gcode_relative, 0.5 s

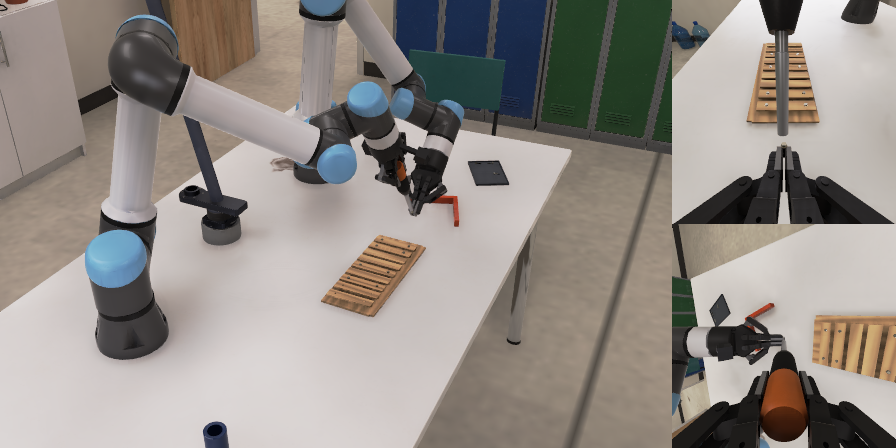R 435 124 221, 4 54 -84, -1 -84 -54, 32. L 437 252 64, -2 -76 -65, -100 3 0, 2. Camera 1014 -1300 1013, -40 76 -52, 89 45 -2

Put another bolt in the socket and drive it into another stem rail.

T1 G91 G1 X-0.1 Y0.1 Z0.0 A0.0 B0.0 C0.0 S14.7
T2 G91 G1 X1.8 Y-6.5 Z9.8 A0.0 B0.0 C0.0 S0.0
